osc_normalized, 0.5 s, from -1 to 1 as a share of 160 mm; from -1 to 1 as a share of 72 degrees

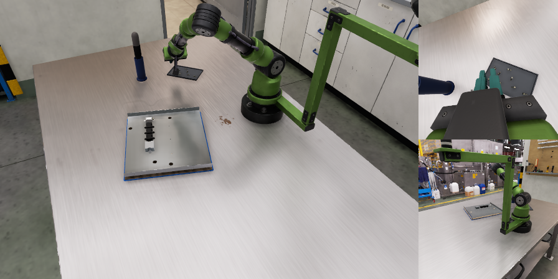R 215 -416 81, -14 -73 -67, -98 19 0, 11. Camera 634 802 752, -33 -66 -67, -90 44 0

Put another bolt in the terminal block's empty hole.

[-0.142, -0.202, -0.152, -0.103, 0.016, 0.147, 0.77]
